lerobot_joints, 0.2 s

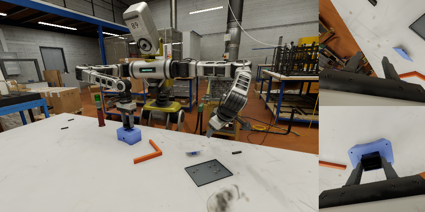R joints 91 17 -104 110 -93 77 -73, 341 -7 95, 0 0 -100, -22 -98 0, 50. L joints 79 84 -97 92 -67 97 69, 280 427 96, -44 -35 -82, 84 -49 -24, 56. Torso joints 373. Base. Camera 934 491 406, -86 -44 -28, -44 90 -5
{"right_j1.pos": 91.3, "right_j2.pos": 16.6, "right_j3.pos": -103.5, "right_j4.pos": 110.5, "right_j5.pos": -93.5, "right_j6.pos": 77.3, "right_j7.pos": -73.3, "right_grip.pos": 45, "left_j1.pos": 79.2, "left_j2.pos": 84.4, "left_j3.pos": -96.8, "left_j4.pos": 91.7, "left_j5.pos": -67.3, "left_j6.pos": 97.1, "left_j7.pos": 69.0, "left_grip.pos": 51, "t1.pos": 372.9, "forward.pos": 0.0, "left.pos": 0.0, "turn_left.pos": 0.0}

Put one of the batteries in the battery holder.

{"right_j1.pos": 91.4, "right_j2.pos": 16.6, "right_j3.pos": -103.5, "right_j4.pos": 110.5, "right_j5.pos": -93.4, "right_j6.pos": 77.3, "right_j7.pos": -73.4, "right_grip.pos": 37, "left_j1.pos": 78.2, "left_j2.pos": 88.9, "left_j3.pos": -95.7, "left_j4.pos": 91.5, "left_j5.pos": -76.1, "left_j6.pos": 91.8, "left_j7.pos": 52.5, "left_grip.pos": 51, "t1.pos": 372.9, "forward.pos": 0.0, "left.pos": 0.0, "turn_left.pos": 0.0}
